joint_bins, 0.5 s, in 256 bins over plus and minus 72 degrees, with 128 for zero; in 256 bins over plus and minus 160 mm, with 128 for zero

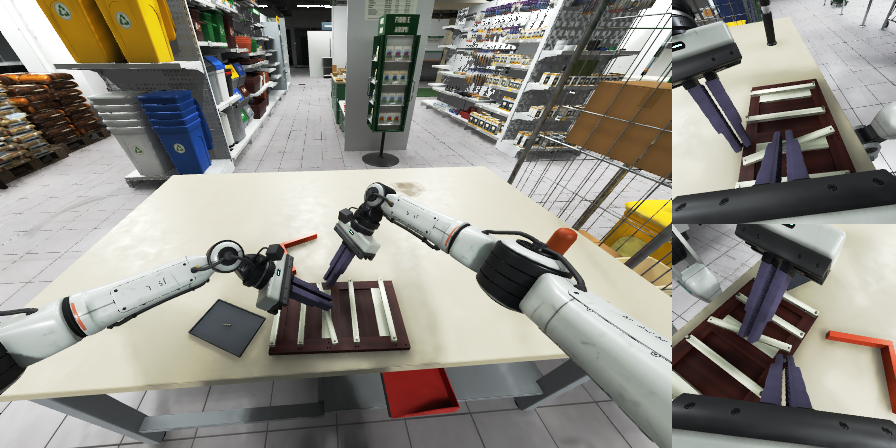R joints 71 10 -72 42 -80 84 -88, 552 -17 32, -23 49 -84, 91 42 0, 6. L joints 60 37 -78 90 -75 50 -55, 475 -4 38, -1 -75 -66, -100 1 0, 8. Torso joints 308. Base. Head -4 38. Camera 156 -6 530, 79 -5 -61, -7 -100 0

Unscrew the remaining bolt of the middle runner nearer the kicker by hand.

127 128 128 128 128 128 127 42 128 128 128 128 128 128 128 18 128 128 128 128 128 128
